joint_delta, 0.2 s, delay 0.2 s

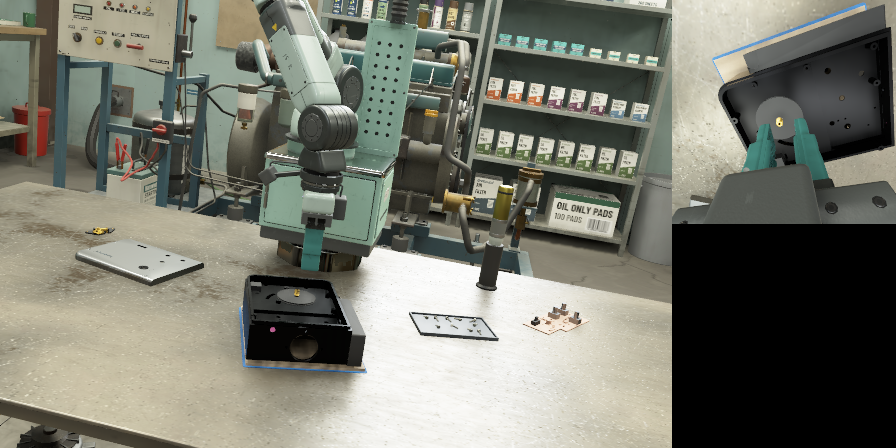R joints 21 50 43 115 -56 39 -44, 420 63 131, -1 0 -100, 97 23 -1, 23. Camera 1536 284 501, -95 -16 -26, -20 97 14

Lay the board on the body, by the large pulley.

R364498503453549530660504
